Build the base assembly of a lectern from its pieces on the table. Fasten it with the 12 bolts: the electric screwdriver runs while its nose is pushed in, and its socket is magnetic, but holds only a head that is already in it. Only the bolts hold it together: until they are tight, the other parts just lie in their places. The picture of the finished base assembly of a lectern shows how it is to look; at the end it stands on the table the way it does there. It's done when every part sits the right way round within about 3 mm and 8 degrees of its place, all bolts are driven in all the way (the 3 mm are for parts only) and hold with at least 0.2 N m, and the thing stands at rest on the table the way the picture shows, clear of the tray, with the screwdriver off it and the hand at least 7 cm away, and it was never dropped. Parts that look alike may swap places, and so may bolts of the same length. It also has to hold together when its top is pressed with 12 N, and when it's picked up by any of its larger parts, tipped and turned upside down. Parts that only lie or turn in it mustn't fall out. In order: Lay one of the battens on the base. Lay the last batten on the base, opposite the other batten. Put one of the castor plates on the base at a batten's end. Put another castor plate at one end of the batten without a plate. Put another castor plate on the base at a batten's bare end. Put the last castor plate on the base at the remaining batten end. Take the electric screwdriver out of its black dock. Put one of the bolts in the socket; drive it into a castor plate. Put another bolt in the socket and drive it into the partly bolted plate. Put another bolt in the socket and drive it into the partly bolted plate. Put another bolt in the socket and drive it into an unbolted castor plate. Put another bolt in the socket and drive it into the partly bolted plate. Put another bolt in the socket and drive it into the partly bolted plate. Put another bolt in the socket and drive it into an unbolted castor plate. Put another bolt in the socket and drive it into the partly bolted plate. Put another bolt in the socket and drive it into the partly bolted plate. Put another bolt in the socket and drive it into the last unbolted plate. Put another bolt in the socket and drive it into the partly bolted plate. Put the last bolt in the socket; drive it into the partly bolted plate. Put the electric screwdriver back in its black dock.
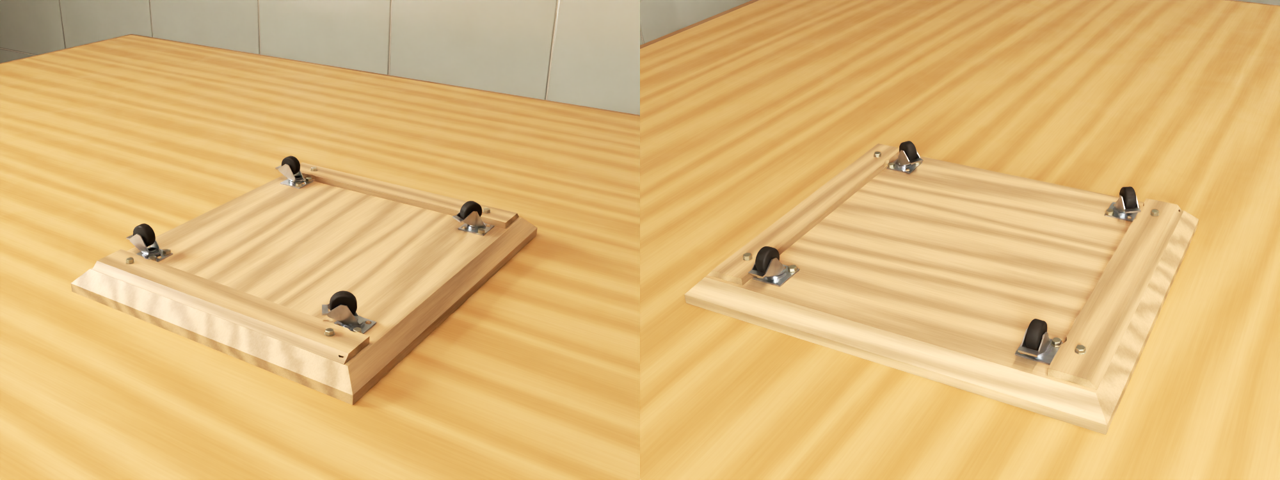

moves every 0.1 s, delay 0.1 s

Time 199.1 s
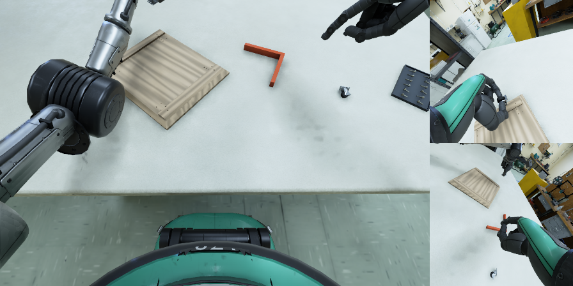C566 R565555324501600500430501571000t532578594i528610622m505541564r490538558l478537555e615558250 L456569389496599512576511436002t518466606i518442607m507455563r490457556l478458551e449556293 E500552

hold
hold
hold
hold
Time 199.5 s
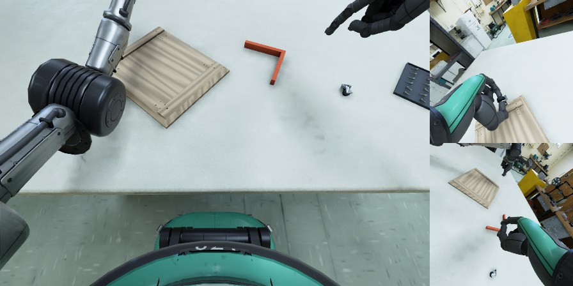C566 R565555324501600500430500571000t532578594i528610622m505541564r490538558l478537555e615558251 L456568390496599513576511436002t518466606i518442607m507455563r490457556l478458551e449556293 E500552

hold
hold
hold
hold
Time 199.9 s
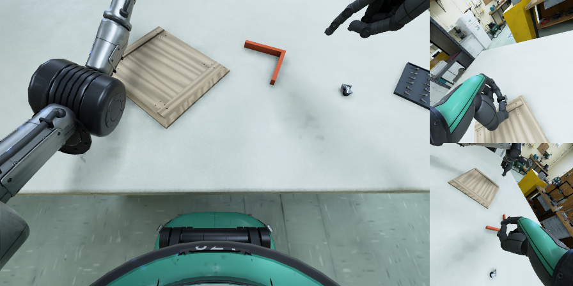C566 R565555324501600500430500571000t532578594i528610622m505541564r490538558l478537555e615558250 L456568389496599513576511436002t518466606i518442607m507455563r490457556l478458551e448556293 E500552

L500501500
L500507501499500500500
L500516502497500500500e498498501
L500528504496500500500e494496502
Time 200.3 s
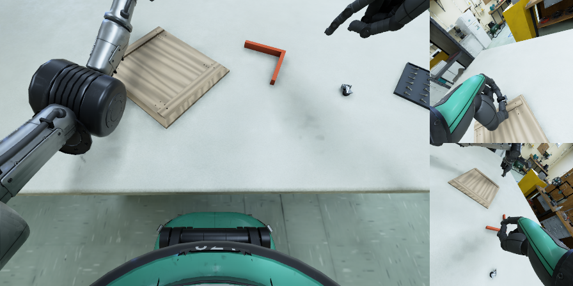C566 R565555324501600500430500571000t532578594i528610622m505541564r490538558l478537555e615558250 L456572390496599511576510436002t518466606i519442607m507455563r490457556l478458551e448556293 E500552

L499538506495500501500
L498539505495500500500t500494498i501506496
L499534503496500500500e501498501
L500525502498500500500
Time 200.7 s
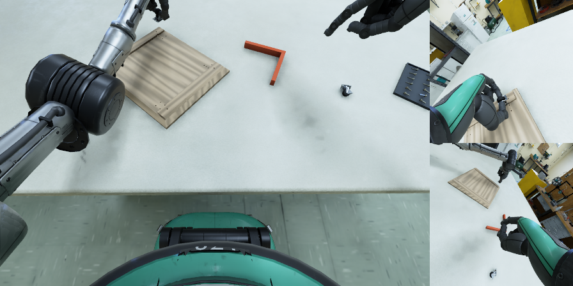C566 R565556324501600500430500571000t532578594i528610622m505541564r490538558l478537555e615558250 L456588392495600504576506435002t518466606i519442607m507455563r490457556l478458551e448555293 E500552

L500517501499500500500i501506497
L501513500e498501500
L500512499
L499510500
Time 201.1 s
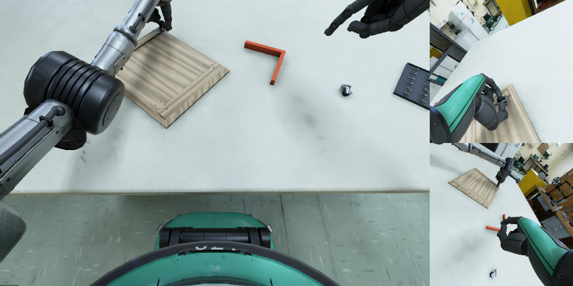C566 R565555324501600500430500571000t532578594i528610622m505541564r490538558l478537555e615558250 L456595392495600503576505435002t518465606i519442607m507455563r490457556l478458551e448555293 E500552

L500507500
L501504499
hold
hold
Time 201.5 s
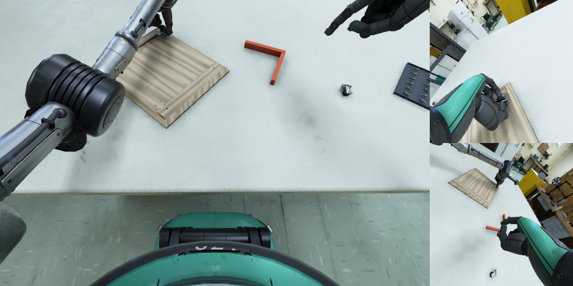C566 R565555324501600500430500571000t532578594i528610622m505541564r490538558l478537555e615558250 L456597392495600503576505435002t518465606i518442607m507455563r490457556l478458551e448556293 E500552

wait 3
E504497
E519481
E538461
E548450
E539459
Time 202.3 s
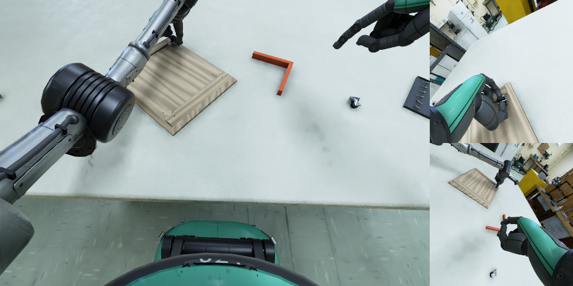C560 R573557316501600500437500577000t532578594i528610622m505541564r490538558l478537555e616560238 L471598393496600503570505428002t518465606i518442607m507455563r490457556l478458551e454557296 E505547

hold
hold
hold
hold
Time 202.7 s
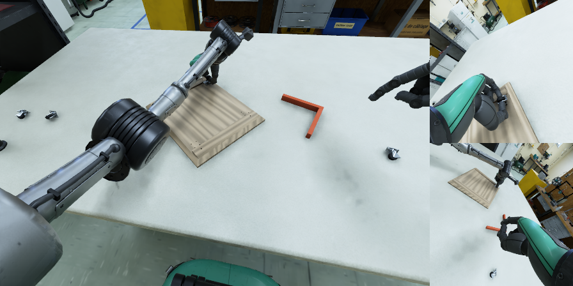C553 R582559305501600500445500584000t532578594i528610622m505541564r490538558l478537555e616562224 L488600393496600504562505421002t518465606i518442607m507455563r490457556l478458551e461559298 E511540

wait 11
Lt501494498
hold
hold
hold
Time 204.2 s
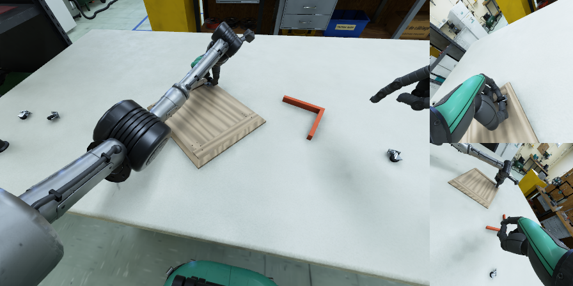C553 R582559305501600500445500584000t532578594i528610622m505541564r490538558l478537555e616562224 L488600393496600504562505421001t518465606i518442607m507455563r490457556l478458551e461559298 E511540

L499500500500500499500
L499501501
L499503501
L500503500
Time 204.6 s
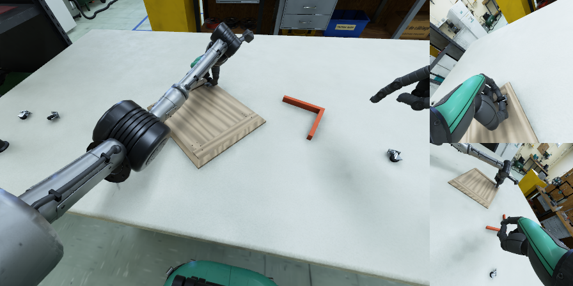C553 R582559305501600500445500584000t532578594i528610622m505541564r490538558l478537555e616562224 L488601394497600504562505421001t518465606i518442607m507455563r490457556l478458551e461559298 E511540

L500503500
L500502500
L500502500
hold
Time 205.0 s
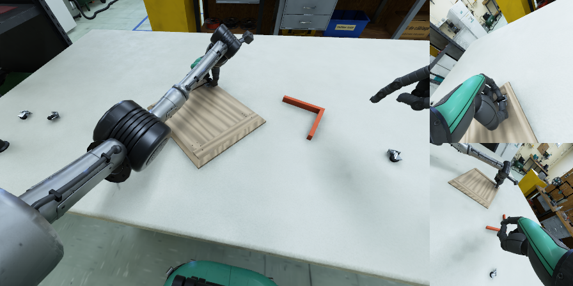C553 R582559305501600500445500584000t532578594i528610622m505541564r490538558l478537555e616562224 L488602394497600504562505421001t518465606i518442607m507455563r490457556l478458551e461559298 E511540

hold
hold
hold
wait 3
Le505503497
